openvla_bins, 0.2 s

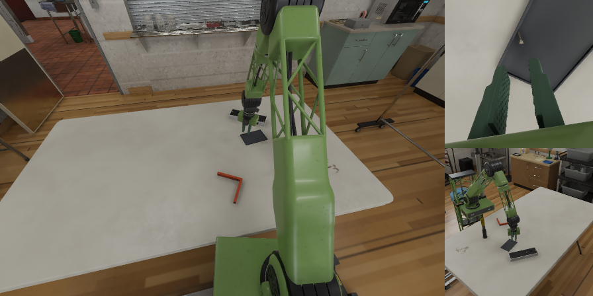R 148 -98 1047, 0 66 75, 88 36 -31, 24. Base. Head 2 48. Camera 746, 0 -67 -74

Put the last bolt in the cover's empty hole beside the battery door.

131 132 125 127 124 122 59 128 128 128 128 128
